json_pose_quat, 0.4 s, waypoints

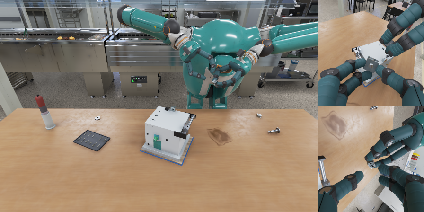R 424 -169 337, 47 61 -63, 9 68 73, 26, tips 0 -22 146, 12 21 146, -12 21 146. L 435 -122 303, 32 -80 -51, -87 -46 17, 9, tips 0 16 145, 12 -16 147, -12 -5 146. Base. Camera 1094 -365 607, -84 0 -54, 0 100 0
{"right": {"position": [0.424, -0.169, 0.337], "rotation": [0.205, 0.137, 0.894, 0.375], "gripper": 0.026, "thumb": [0.000, -0.022, 0.146], "index": [0.012, 0.021, 0.146], "middle": [-0.012, 0.021, 0.146]}, "left": {"position": [0.435, -0.122, 0.303], "rotation": [0.317, 0.766, -0.411, 0.379], "gripper": 0.009, "thumb": [0.000, 0.016, 0.145], "index": [0.012, -0.016, 0.147], "middle": [-0.012, -0.005, 0.146]}, "base": [0.000, 0.000, 0.000]}

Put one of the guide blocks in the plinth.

{"right": {"position": [0.427, -0.165, 0.334], "rotation": [0.203, 0.139, 0.892, 0.380], "gripper": 0.025, "index": [0.012, 0.020, 0.146], "middle": [-0.012, 0.020, 0.146]}, "left": {"rotation": [0.317, 0.767, -0.410, 0.379], "gripper": 0.000, "thumb": [0.000, 0.013, 0.144], "index": [0.012, -0.011, 0.145]}}
